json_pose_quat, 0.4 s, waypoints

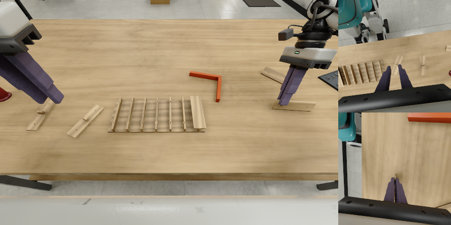R 448 -391 35, -44 4 -90, 89 -8 -44, 4. L 349 269 168, 0 0 -100, 0 100 0, 26. Base. Camera 142 0 397, 58 0 -82, 0 -100 0
{"right": {"position": [0.448, -0.391, 0.035], "rotation": [0.167, -0.719, -0.658, 0.152], "gripper": 0.004}, "left": {"position": [0.349, 0.269, 0.168], "rotation": [0.000, 0.001, -1.000, 0.001], "gripper": 0.026}, "base": [0.000, 0.000, 0.000]}

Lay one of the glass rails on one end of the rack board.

{"right": {"position": [0.445, -0.377, 0.087], "rotation": [0.164, -0.703, -0.679, 0.129], "gripper": 0.001}, "left": {"rotation": [0.000, 0.001, -1.000, 0.002]}}
